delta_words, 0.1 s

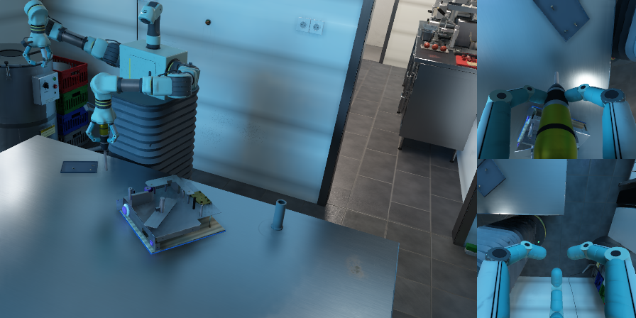R -820 677 2048, 0 100 0, -65 0 76, 36, tips 0 -26 133, 23 13 133, -22 13 133. L -438 827 1655, 0 100 4, 2 -4 100, 28, tips 0 22 132, 17 -13 132, -21 -8 131. Base. Camera 1025, 5 46 89, 99 -11 0

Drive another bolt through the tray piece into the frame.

R right 0 open 1t500500500i501500500m500500500 L left 42 down 17 away 47 cw 11 tipleft 1 close 15t500485489i478514481m521510484 B500500500
